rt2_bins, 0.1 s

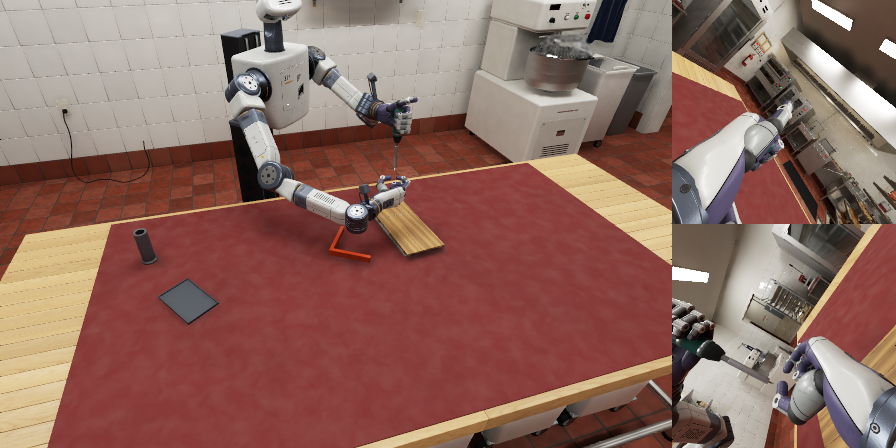R 639 -177 166, -38 91 18, 92 38 1, 5, tips 17 33 106, 18 62 108, 7 44 71, -10 40 62, -22 40 56. L 648 -202 365, 38 -92 3, -92 -38 -8, 0, tips 66 -95 79, 22 -44 76, 5 -41 75, -11 -39 74, -29 -45 76. Base. Camera 1061 -1288 833, -40 70 -59, 87 50 0

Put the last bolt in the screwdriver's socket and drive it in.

0 132 120 124 116 130 125 241 128 128 128 128 128 128 128 128 128 128 128 129 128 128 128 131 127 117 128 128 118 255 128 128 128 128 128 128 128 128 128 128 128 128 128 128 128 128 128 128
